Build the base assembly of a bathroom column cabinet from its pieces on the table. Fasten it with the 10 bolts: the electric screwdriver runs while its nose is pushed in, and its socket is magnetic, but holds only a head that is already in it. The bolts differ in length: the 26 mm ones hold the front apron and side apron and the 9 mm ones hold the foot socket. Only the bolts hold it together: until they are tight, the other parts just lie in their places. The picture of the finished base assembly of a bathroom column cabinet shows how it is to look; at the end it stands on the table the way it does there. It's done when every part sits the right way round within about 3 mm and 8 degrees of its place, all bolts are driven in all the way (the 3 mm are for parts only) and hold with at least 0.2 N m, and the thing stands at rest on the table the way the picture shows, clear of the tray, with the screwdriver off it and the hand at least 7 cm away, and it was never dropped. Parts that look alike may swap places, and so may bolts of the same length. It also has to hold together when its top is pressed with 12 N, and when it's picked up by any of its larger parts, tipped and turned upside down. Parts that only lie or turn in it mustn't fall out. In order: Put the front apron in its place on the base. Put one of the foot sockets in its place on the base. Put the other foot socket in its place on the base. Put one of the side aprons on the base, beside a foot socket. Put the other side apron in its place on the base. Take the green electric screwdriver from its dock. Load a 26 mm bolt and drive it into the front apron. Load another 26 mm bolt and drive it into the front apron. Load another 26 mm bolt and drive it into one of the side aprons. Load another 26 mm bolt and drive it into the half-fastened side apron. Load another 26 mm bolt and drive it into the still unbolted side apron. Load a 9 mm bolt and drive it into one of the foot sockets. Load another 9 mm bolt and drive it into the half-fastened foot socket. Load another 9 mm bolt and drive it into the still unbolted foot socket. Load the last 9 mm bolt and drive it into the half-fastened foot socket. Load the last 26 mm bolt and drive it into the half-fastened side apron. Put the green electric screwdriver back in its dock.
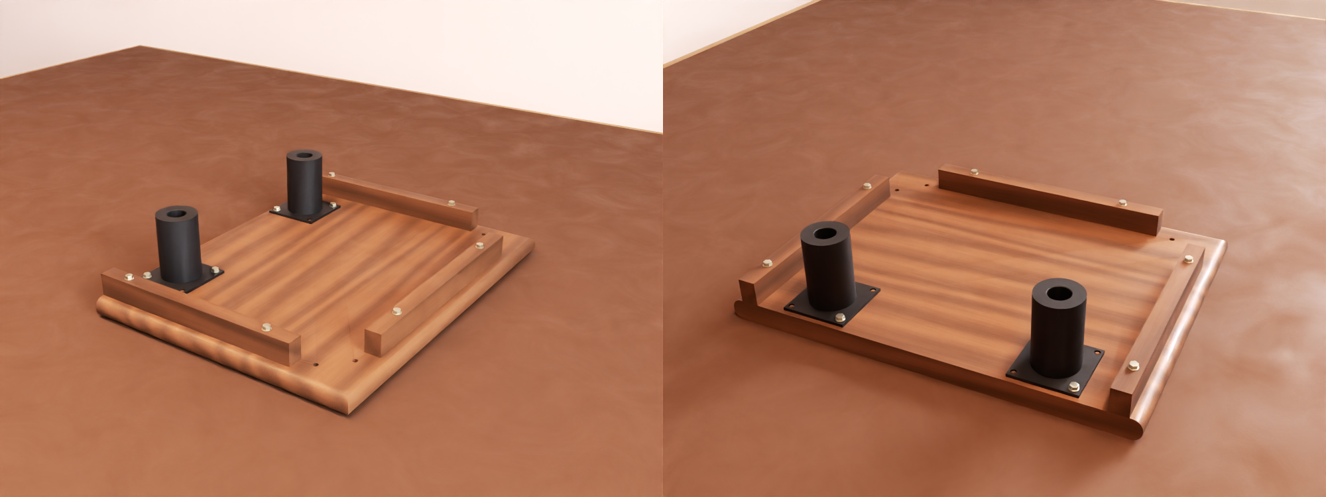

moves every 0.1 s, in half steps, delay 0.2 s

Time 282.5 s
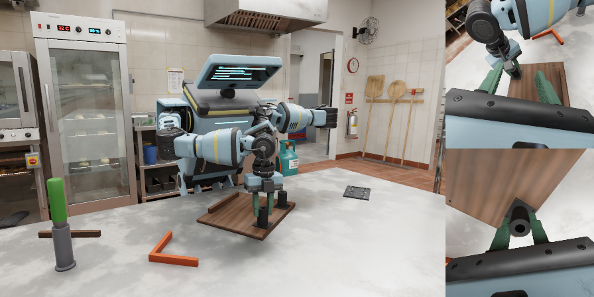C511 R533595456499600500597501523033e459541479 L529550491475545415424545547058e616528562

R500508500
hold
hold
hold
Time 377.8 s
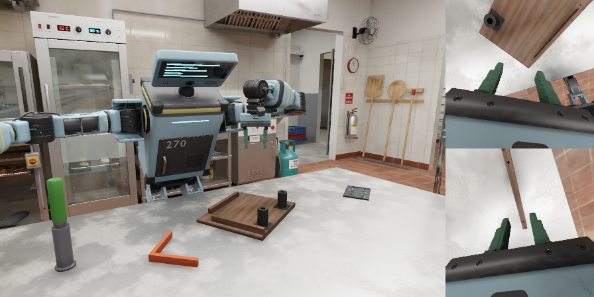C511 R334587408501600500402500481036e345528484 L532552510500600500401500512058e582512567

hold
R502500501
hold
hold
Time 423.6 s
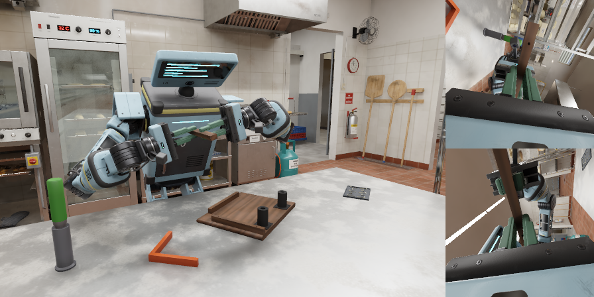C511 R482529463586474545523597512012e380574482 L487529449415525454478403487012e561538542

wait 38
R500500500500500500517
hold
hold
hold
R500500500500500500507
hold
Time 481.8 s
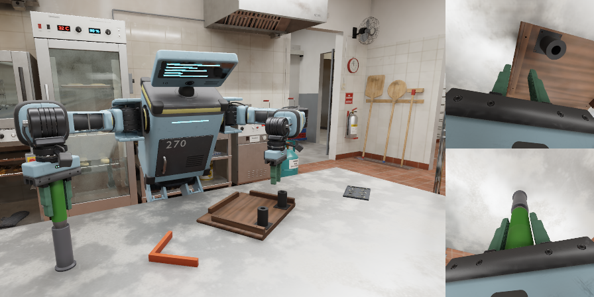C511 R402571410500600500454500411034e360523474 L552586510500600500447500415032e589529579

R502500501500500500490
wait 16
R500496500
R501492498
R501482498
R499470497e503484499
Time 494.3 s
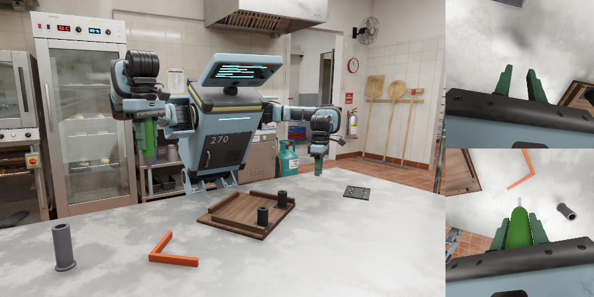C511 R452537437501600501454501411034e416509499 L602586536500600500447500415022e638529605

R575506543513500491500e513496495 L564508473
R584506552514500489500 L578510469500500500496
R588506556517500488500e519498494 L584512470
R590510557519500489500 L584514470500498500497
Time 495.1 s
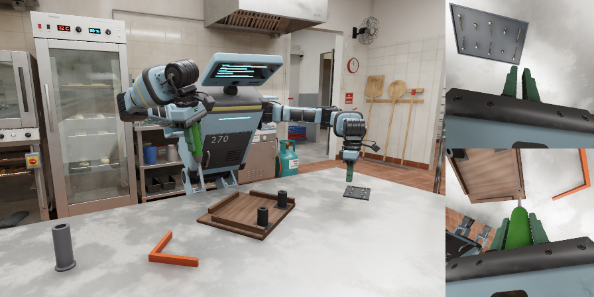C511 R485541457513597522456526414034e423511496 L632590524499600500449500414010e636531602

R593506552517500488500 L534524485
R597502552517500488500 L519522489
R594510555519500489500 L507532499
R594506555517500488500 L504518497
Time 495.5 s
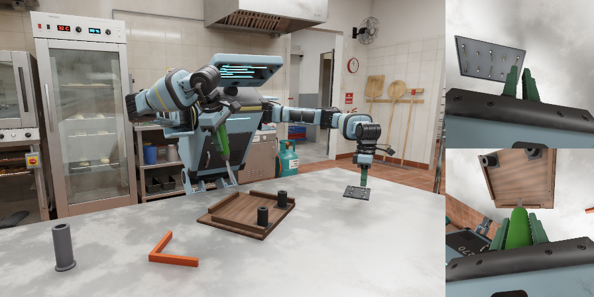C511 R505543468521591534459540418034e431512494 L642594520500600500449500414010e634532597

R591506556517500488500 L498510499
R589502555517500488500e549514495
R580502550517500488500 L500500500
R569504545514500489500
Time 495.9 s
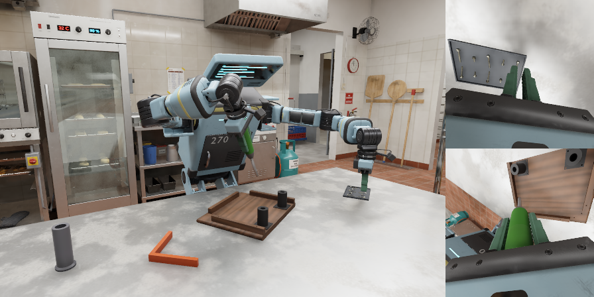C511 R525545480528584546463554424034e442516492 L643598520500600500449500414010e634534596

R552506534510500494500
R535500524506500496500
R519498511504502495500e509498500
R506498505
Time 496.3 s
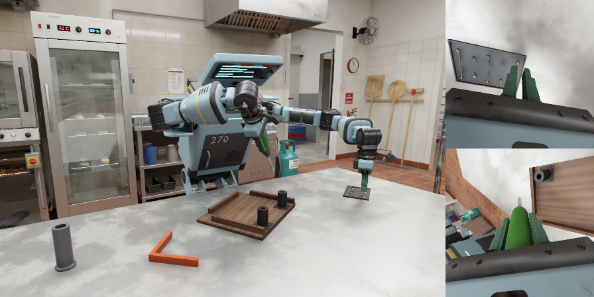C511 R539546489533578553466563430034e451519491 L643598520500600500449500414010e633534596

R500498500
hold
hold
hold
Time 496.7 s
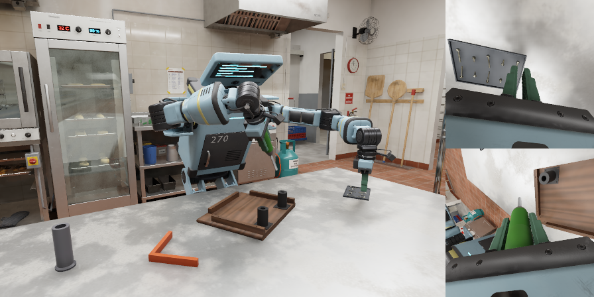C511 R540546490535576554467564431034e452519491 L643598520500600500449500414010e633534596

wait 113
L499502502
L497506505
L496514507499498502500
L496520509
L496520509
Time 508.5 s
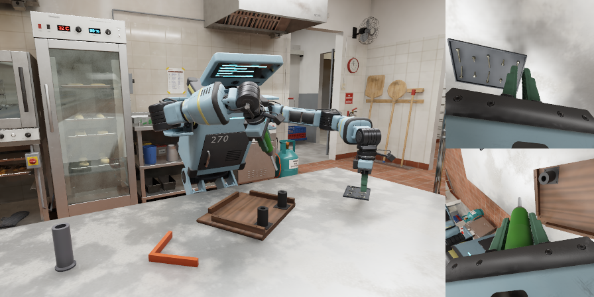C511 R540546490535577554467564431034e452519491 L643599520500600500449500414010e634534596

L496520507
L498516504502498501500
L499512502
L499506502500500500500
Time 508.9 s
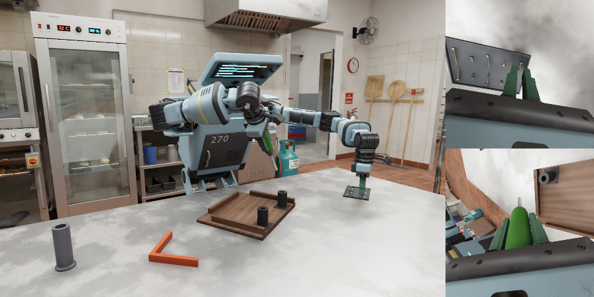C511 R540546490535577554467564431034e452519491 L642603522500600500450499413010e634536598

hold
hold
hold
hold
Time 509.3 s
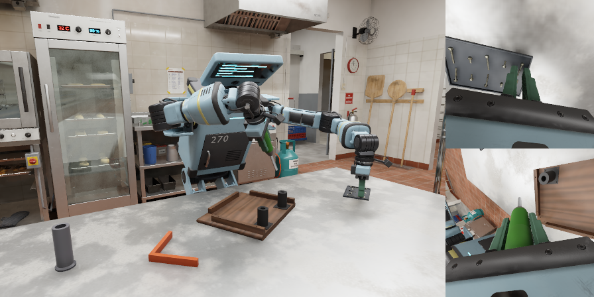C511 R540546490535577554467564431034e452519491 L642605522499600500451500413010e634537598

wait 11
L501502498
L501504498
L500504500
L501504503
L501506503
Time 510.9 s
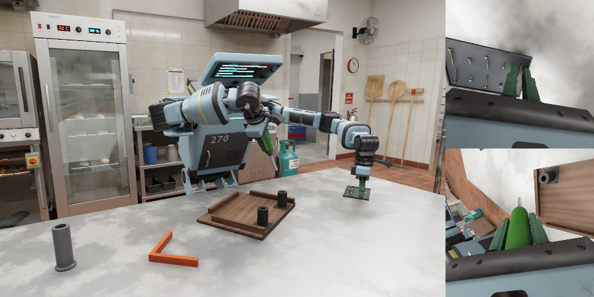C511 R540546490535577554467564431034e452519491 L642605522499600500451500413010e634537597

L501506503
L502506505
hold
L502506505
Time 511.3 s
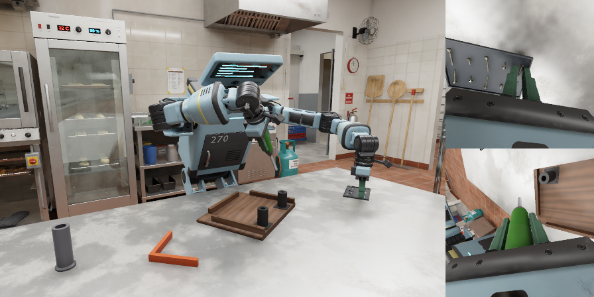C511 R540546490535577554467564431034e452519491 L642606522499600500451499413010e634537598

L504506506
hold
L503506508
hold
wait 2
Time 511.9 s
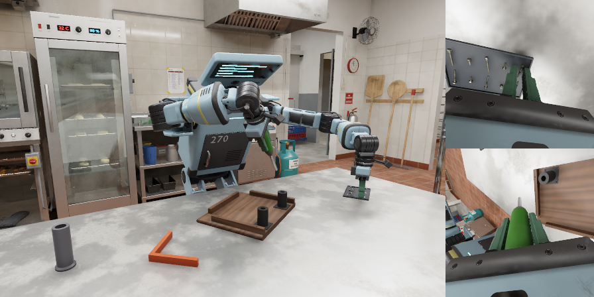C511 R540546490535577554467564431034e452519491 L642606522499600499450499413011e634537598

L504508506503500499497
hold
L504506506503500499497
hold
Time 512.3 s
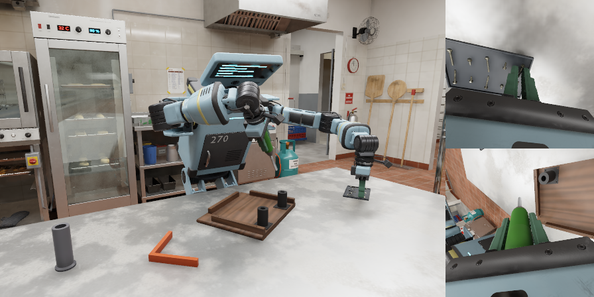C511 R540546490535577554467564431034e452519491 L643606523499600500450499413006e634537599

L498500499501500498497
hold
L500500500500500500500
L500500500500500500506
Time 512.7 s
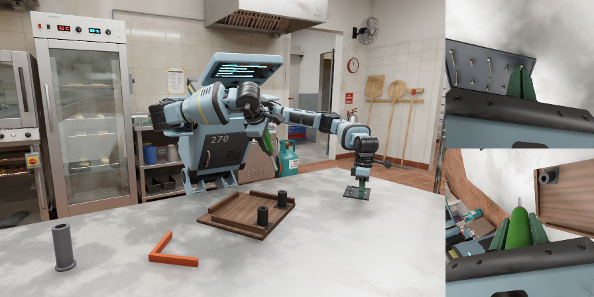C511 R540546490535577554467564431034e452519491 L643607523500600500451500413002e634538599

hold
hold
hold
hold
hold
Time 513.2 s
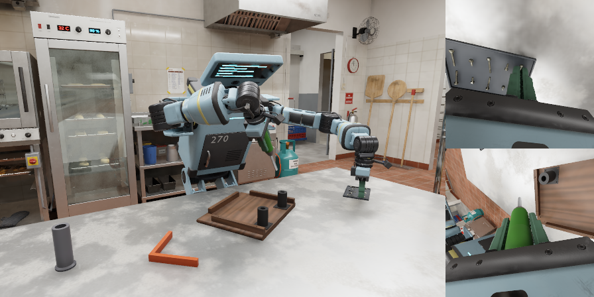C511 R540546490535577554467564431034e452519491 L643607523500600500451500413002e634538599

hold
hold
Le487588509
hold
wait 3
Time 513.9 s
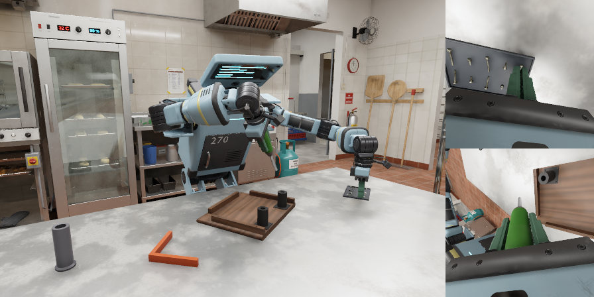C511 R540546490535577554467564431034e452520491 L642606523500600500450500413002e633547599

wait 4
L500498500
L500494500
L499484502
L499472502
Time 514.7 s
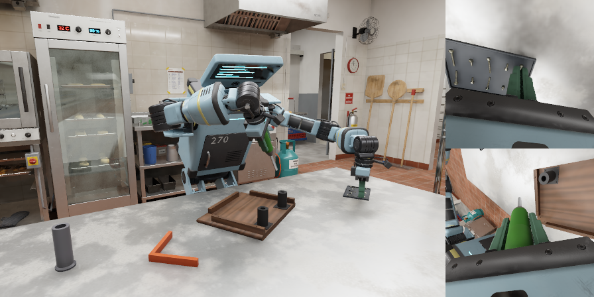C511 R540546490535577554467564431034e452520491 L643606523500600500451500413002e633549600

L493464501498504499500
L482460500495510497500
L468460498492520494500
L451466496488528492500
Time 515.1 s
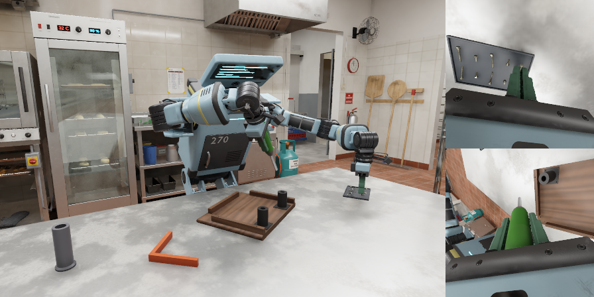C511 R540546490535577554467564431034e452520491 L642601523500600500449500414002e633547600

L438474494485536490500
L427482494484542488500
L423484494482544487500
L419486492480546486500
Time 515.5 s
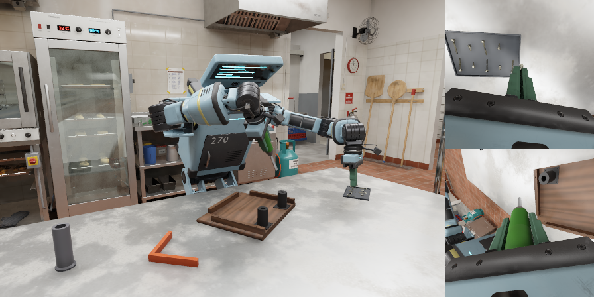C511 R540546490535577554467564431034e452520491 L632594522506599490433496426002e636545605

L419486494480546486500
L419484494481544489500e502498505
L417484493480546490500
L414484494479546492500
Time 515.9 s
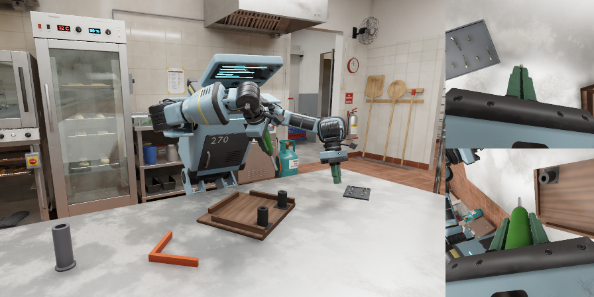C511 R540546490535577554467564431034e452520491 L615590521510596473412497453002e636547607

L411484496478546496500
L409482495477546502500
L411484496476546504500
L411484495476544504500
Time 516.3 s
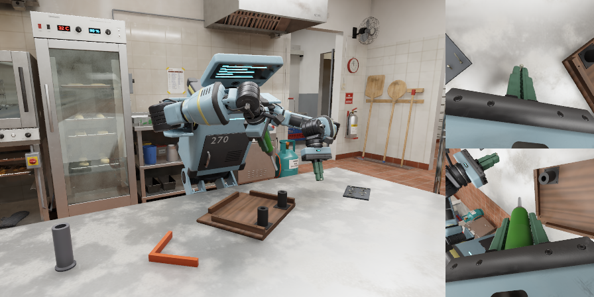C511 R540546490535577554467564431034e452520491 L596587519504590456401498487002e636547608

L411482495476544504500
L411482496477546506500
L415482496478544505500
L420484494480538504500
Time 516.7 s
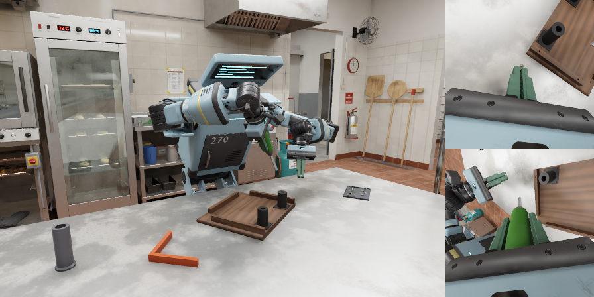C511 R540546490535577554467564431034e452520491 L576583518484580442402496521002e635550608

L432488489485530504500
L449490486489522504500
L467494486493512501500
L484496488
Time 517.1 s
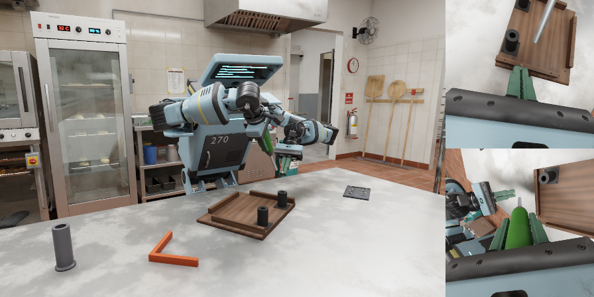C511 R540546490535577554467564431034e452520491 L559580517465571439413498549002e633553604

L494498490
L498500495500500500500
hold
hold
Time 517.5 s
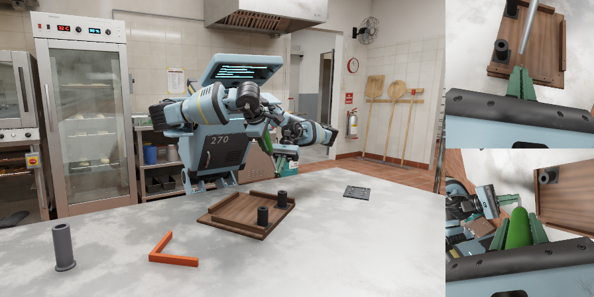C511 R540546490535577554467564431034e452520491 L554579514461569439415500553002e631554600

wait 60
L500498500500500500509
L501498498
L500496496
L499494493
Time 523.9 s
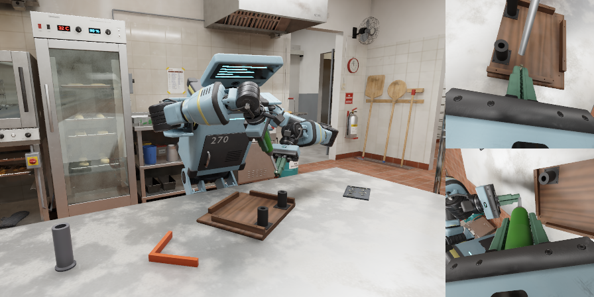C511 R540546490535577554467564431034e452520491 L554579514461569439415500553002e631554600

L498492490
L499492488
L500492491
L501494494
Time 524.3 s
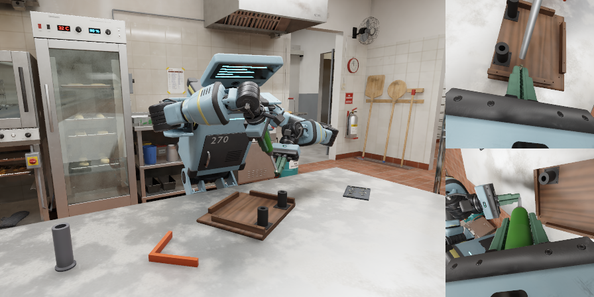C511 R540546490535577554467564431034e452520491 L554578512461569439415500553002e631553599

L500496496
hold
hold
hold
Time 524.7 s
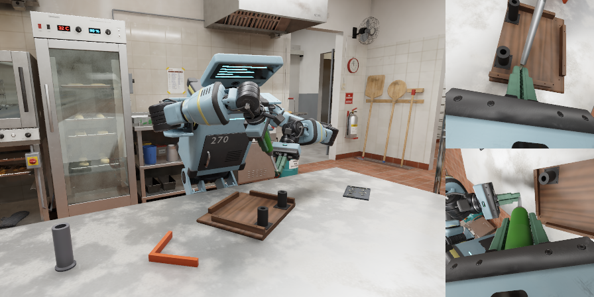C511 R540546490535577554467564431034e452520491 L554576511461569439415500553002e630552597

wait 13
L498498499
L496496498
L497494496
L497494496
L497494496
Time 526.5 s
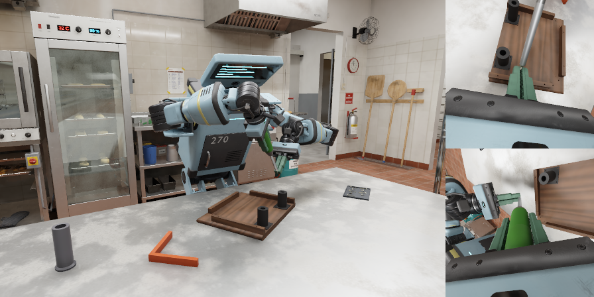C511 R540546490535577554467564431034e452520491 L554576511461569439415500553002e630552597

L497494496
L497492496
L497492496
L497492496
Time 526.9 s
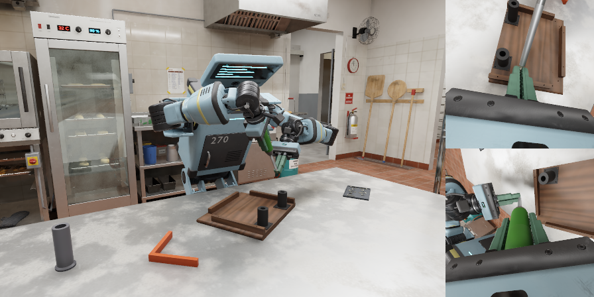C511 R540545490535577554466564431034e452519491 L553575510461569439415500553003e630552596

L496490494
L496490494
L496490494
L496488494
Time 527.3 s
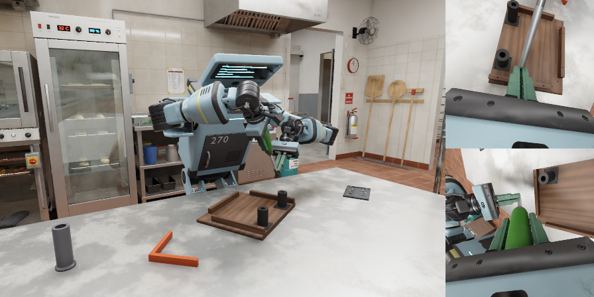C511 R540545490535577554466564431034e452519491 L553575510461569439415499553002e629551595

L495488493
L495488493
L495488493
L495488493
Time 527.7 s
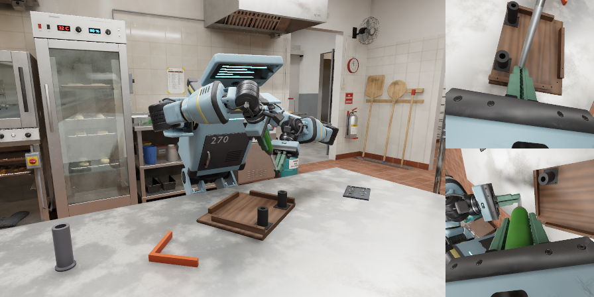C511 R540545489535577553466563430034e452519491 L553574509461570440415499553003e629551594

L495486493
R500498500500500500500 L501500503497500501500
L501500503497500501500
hold
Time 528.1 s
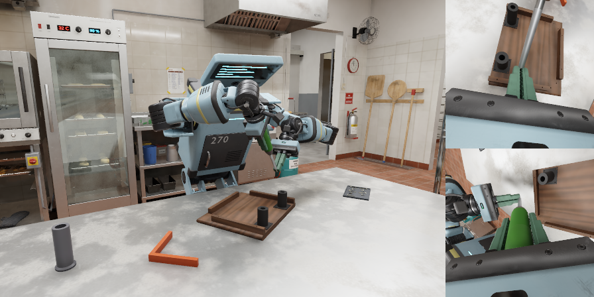C511 R540545489535577553467563430034e452519491 L553573509461570440416499554003e629550594

hold
hold
hold
hold
hold
